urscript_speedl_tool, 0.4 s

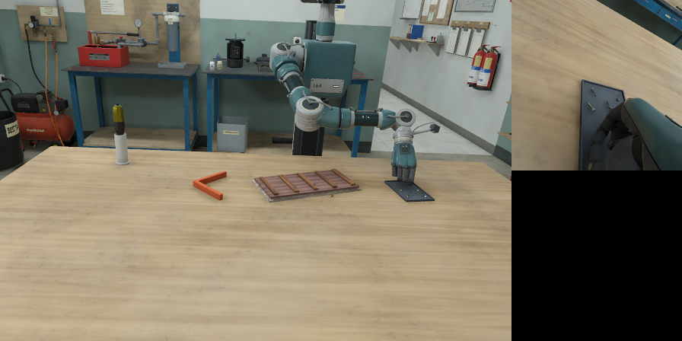R 539 524 1189, 15 99 -1, -25 3 -97, 0, tips 17 40 106, 19 53 108, 7 44 69, -10 41 61, -21 40 55. Base. Camera 527, 2 38 92, 100 -4 0

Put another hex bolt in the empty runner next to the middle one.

speedl(in_tool([-0.079, 0.051, -0.109, 0.02, -0.48, -0.60]), a=5)
rq_move(255)
set_thumb([0.000, 0.000, 0.000])
set_index([0.000, 0.000, 0.000])
set_middle([0.000, 0.000, 0.005])
set_ring([0.000, 0.000, 0.003])
set_little([0.000, -0.003, 0.004])
set_base([0.000, 0.000, 0.000])
